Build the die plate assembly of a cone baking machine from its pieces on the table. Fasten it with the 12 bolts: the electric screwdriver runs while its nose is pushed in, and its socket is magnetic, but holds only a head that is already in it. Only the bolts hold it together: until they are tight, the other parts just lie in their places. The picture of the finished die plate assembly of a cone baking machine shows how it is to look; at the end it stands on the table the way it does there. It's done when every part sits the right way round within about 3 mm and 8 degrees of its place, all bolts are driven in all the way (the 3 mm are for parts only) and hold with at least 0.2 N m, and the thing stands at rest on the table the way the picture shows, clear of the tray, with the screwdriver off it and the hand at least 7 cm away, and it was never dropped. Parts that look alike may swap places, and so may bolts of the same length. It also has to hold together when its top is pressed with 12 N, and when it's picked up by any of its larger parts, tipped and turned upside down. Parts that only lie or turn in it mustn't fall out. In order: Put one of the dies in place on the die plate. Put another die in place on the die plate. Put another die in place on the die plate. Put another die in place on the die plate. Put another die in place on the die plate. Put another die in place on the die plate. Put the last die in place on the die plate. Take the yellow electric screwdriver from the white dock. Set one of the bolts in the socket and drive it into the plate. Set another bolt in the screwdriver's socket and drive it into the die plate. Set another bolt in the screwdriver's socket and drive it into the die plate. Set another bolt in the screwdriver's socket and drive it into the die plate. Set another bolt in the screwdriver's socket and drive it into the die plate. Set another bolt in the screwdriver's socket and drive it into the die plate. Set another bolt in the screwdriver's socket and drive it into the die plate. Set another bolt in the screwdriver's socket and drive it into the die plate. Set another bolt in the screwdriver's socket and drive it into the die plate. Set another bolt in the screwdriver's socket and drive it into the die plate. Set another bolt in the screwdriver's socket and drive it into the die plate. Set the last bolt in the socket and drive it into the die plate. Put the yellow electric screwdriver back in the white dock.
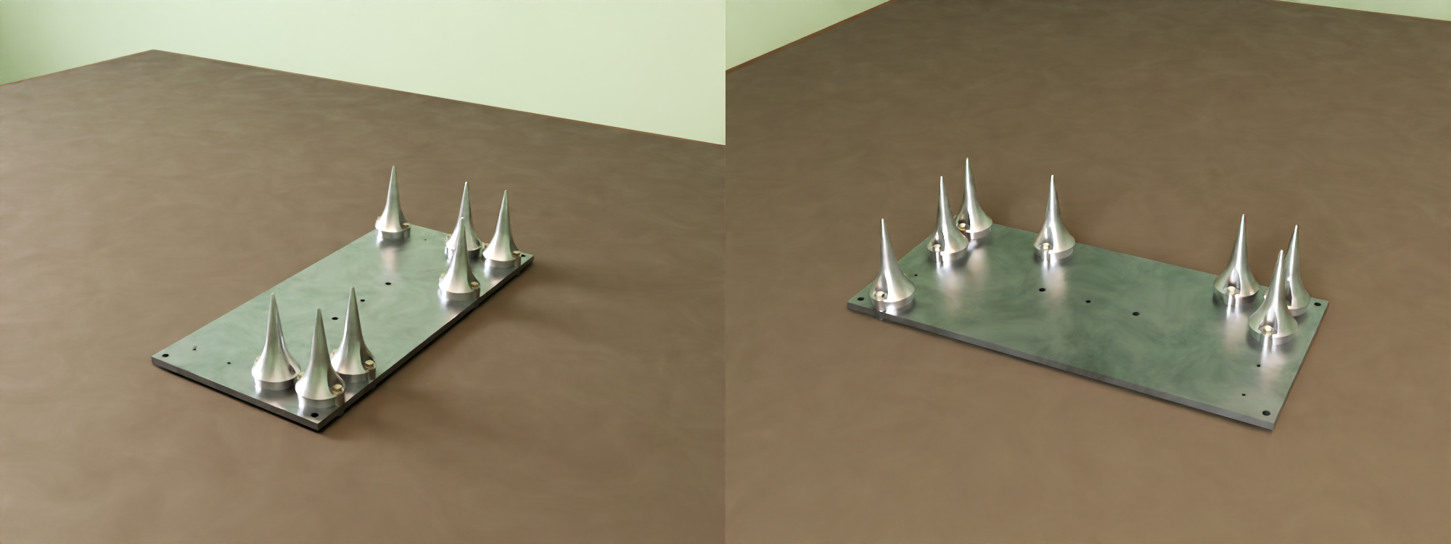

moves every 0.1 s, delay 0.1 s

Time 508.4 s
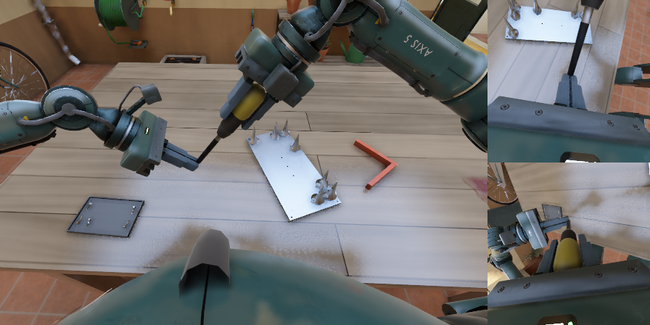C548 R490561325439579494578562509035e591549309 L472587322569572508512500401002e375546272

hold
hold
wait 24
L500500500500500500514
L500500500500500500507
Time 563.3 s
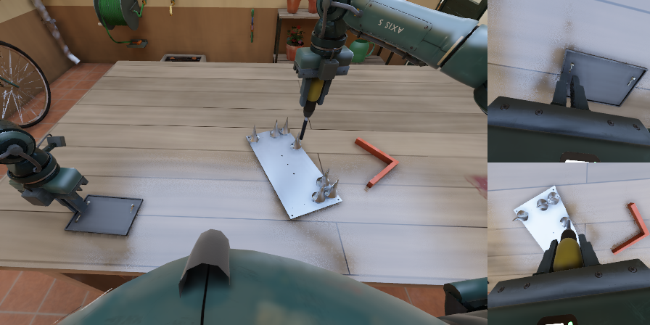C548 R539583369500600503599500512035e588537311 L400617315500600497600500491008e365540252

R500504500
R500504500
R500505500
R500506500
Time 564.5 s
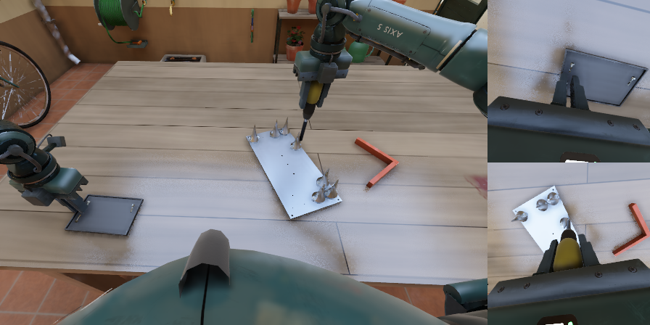C548 R539585370500600504599500512035e589537312 L400617315500600497600500491008e365540252

hold
R501505499
hold
R501505499
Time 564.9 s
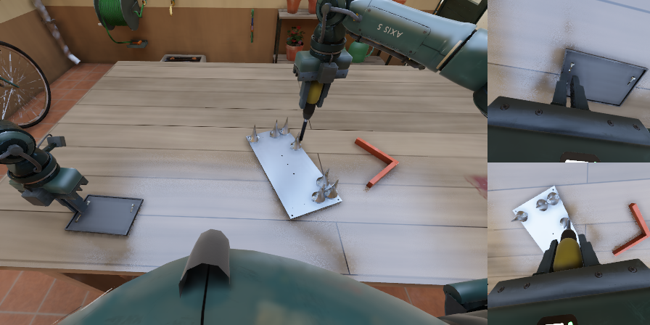C548 R539585370500600504599500512035e589537311 L400617315500600497600500491008e365540252

hold
hold
R500506500
hold
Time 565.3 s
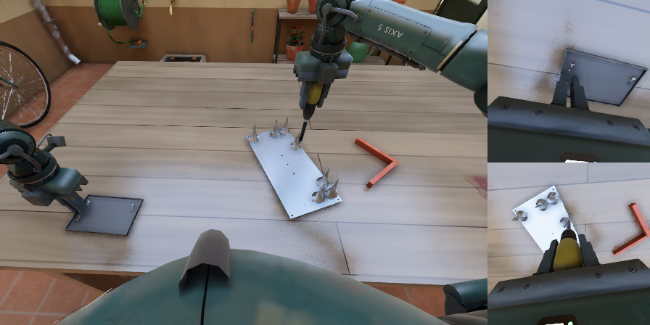C548 R539585369500600504599500512035e589538311 L400617315500600497600500491008e365540252

R500505499
hold
R500505499
R500506499
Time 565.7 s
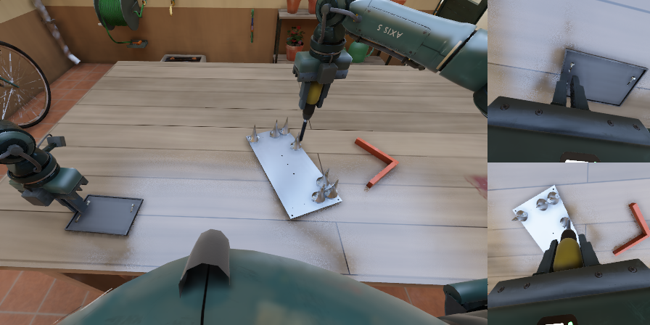C548 R538585369500600504599500512035e589538312 L400617315500600497600500491008e365540252

R501506498
hold
R502505499
hold
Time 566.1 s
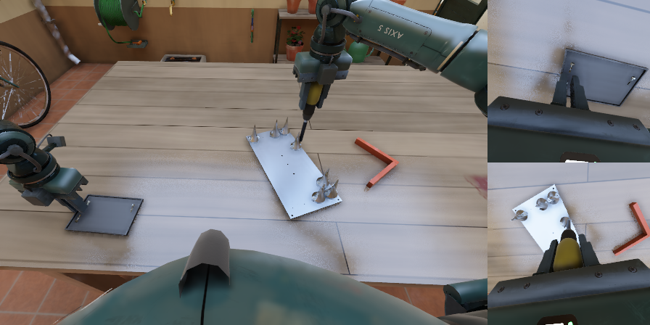C548 R538585369500600504599500512035e589538311 L400617315500600497600500491008e365540252

R501503500
R502501500
R501502500
R501503501
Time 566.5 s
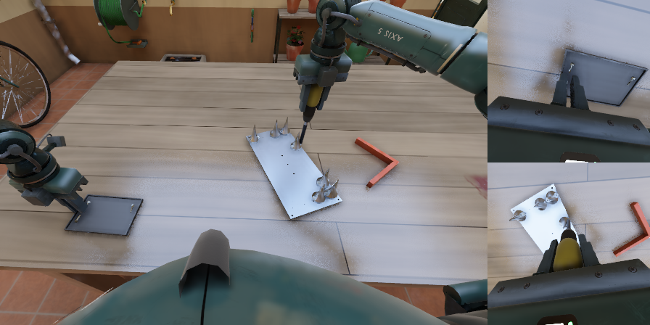C548 R539586369499600503599500512035e590538311 L400617315500600497600500491008e365540252

R500504501
R500504501
R500504501
R500504501
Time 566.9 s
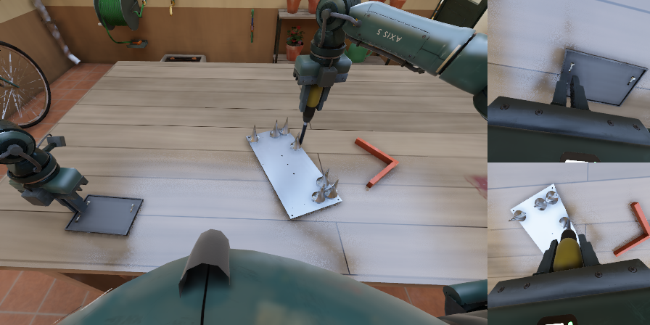C548 R539587369500600503599500512035e589539311 L400617315500600497600500491008e365540252

hold
R500504500
hold
R500505500
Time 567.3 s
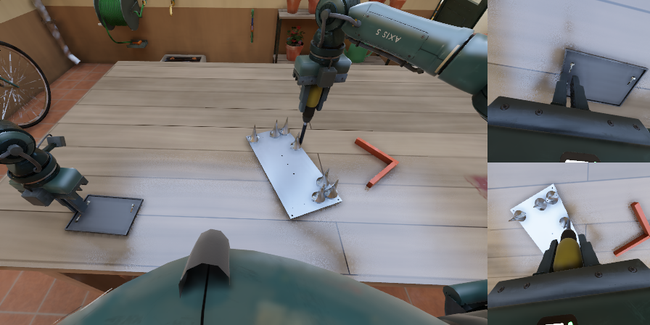C548 R539587369500600503599500512035e589539311 L400617315500600497600500491008e365540252

hold
hold
hold
hold
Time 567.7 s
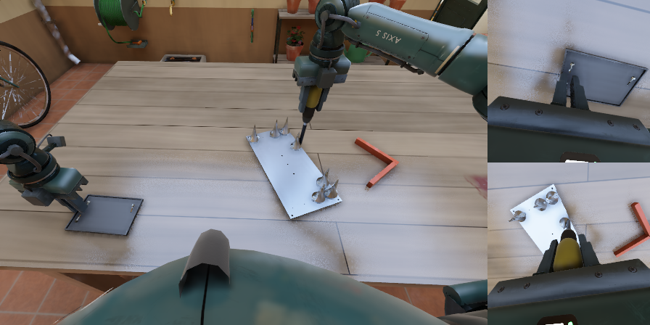C548 R539587369500600503599500512035e589539311 L400617315500600497600500491008e365540252

Re498516501
hold
R501505500
hold
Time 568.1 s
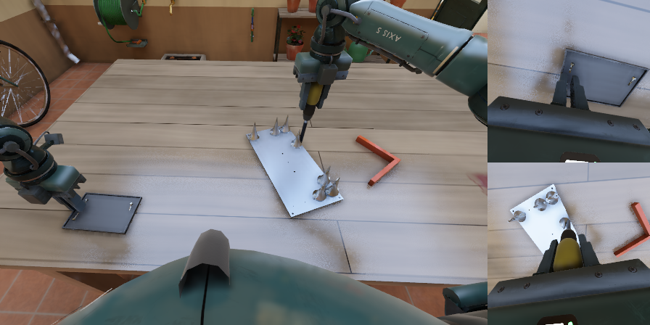C548 R539584369500600503599500512035e589540311 L400614315500600497600500491008e365540251

hold
hold
R500505500
hold
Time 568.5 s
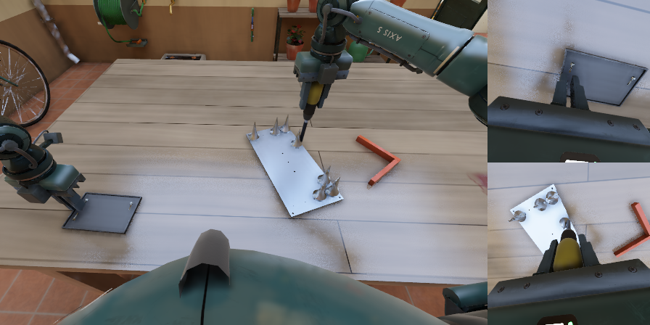C548 R539585369499600503599500512035e589540311 L400614315500600497600500491008e365540251

L500501501
L501501503
L501502504
L502503505
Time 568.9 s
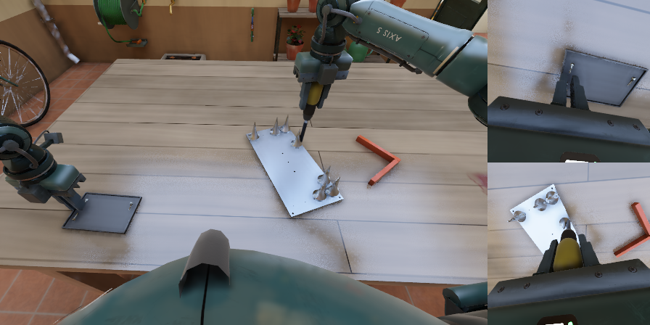C548 R539585369500600503599500512035e589540312 L400615315500600497600500491008e365540252

R501505500 L502504505
L502504505
L501504503
L500504502
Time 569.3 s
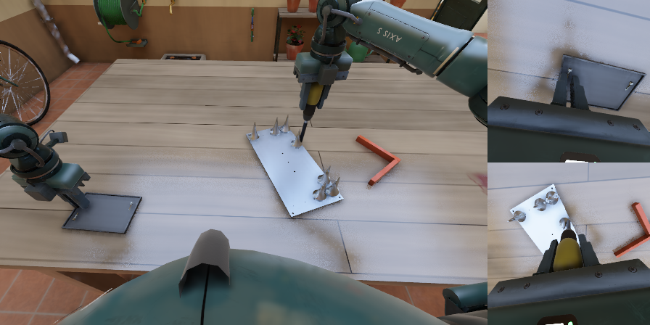C548 R539585369499600503599500512035e589540311 L400616317500600497600500491008e366540254

L500503501
R500505500 L501503501
hold
L500502500
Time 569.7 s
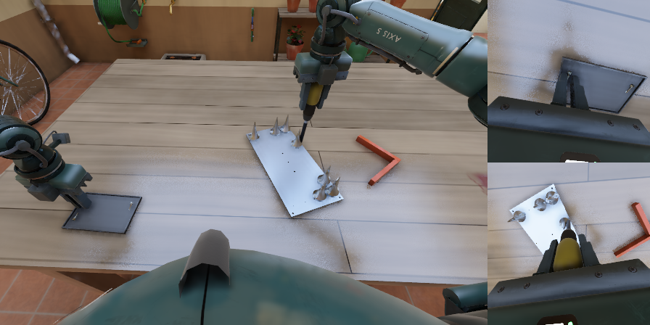C548 R539585369500600504599500512035e589540311 L401617318500600497600500491008e366541255

hold
hold
R501505500
hold
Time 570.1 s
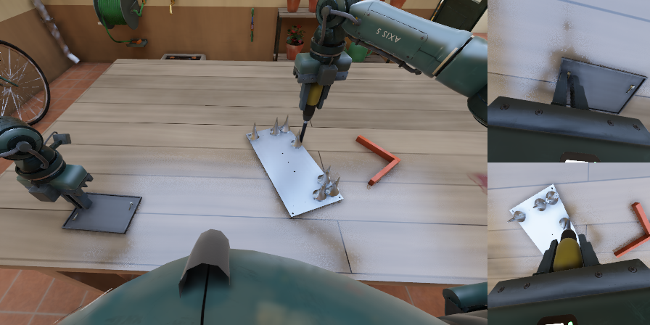C548 R539585369500600503599500512035e589540312 L401618318500600497600500491008e366541255

hold
L500500500500499500497
R500505500
L500500501500500500497
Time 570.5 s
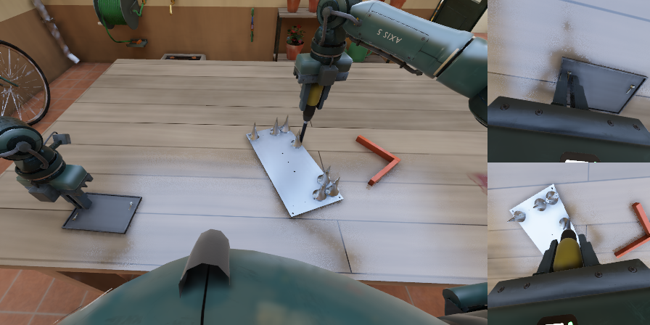C548 R539586369499600503599501512035e589540311 L401618317500600497600500492002e366541255

hold
hold
hold
hold
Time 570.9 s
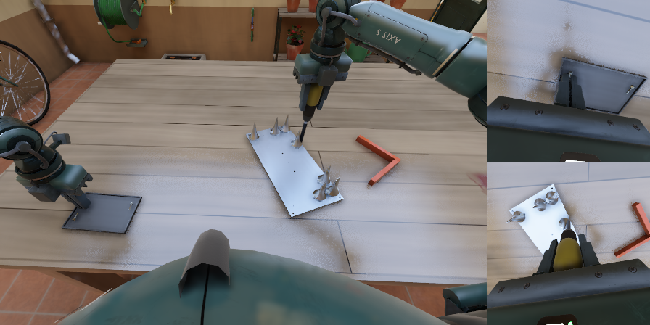C548 R539586369499600504599500512035e589540311 L401617318500600497600500492002e366541255

R500505500
hold
hold
hold
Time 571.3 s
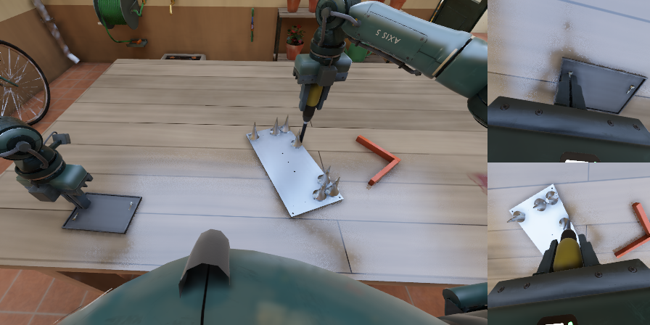C548 R539586369500600503599500512035e589540311 L401617318500600498600500492002e366541255

hold
R501505500
hold
hold
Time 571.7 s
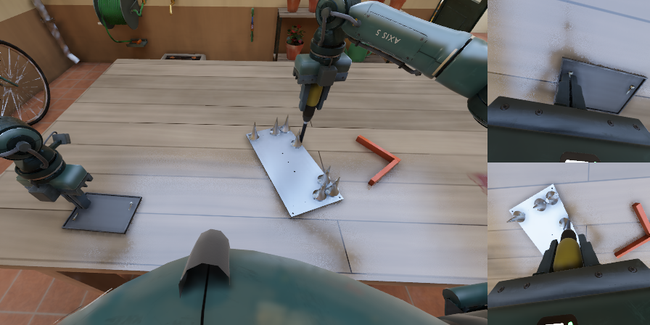C548 R539586369500600503599500512035e589541311 L401617318500600498600500492002e366541255

hold
hold
hold
hold
